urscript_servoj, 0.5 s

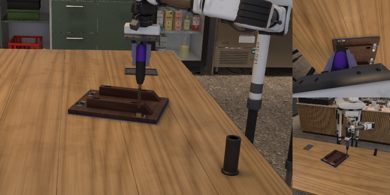R joints -40 100 84 112 79 92 52, 675 -134 209, 0 0 -100, 82 -57 0, 31. Torso joints 627. Base. Camera 1482 1165 591, -51 -80 -31, -85 53 5
servoj([-0.6923, 1.7424, 1.4654, 1.9476, 1.3721, 1.6072, 0.9058])
rq_move(182)
set_torso([0.627])
set_base([0.000, 0.000, 0.0000])

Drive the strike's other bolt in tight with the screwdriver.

servoj([-0.7389, 1.7171, 1.4500, 2.0001, 1.3870, 1.6243, 1.2027])
rq_move(254)
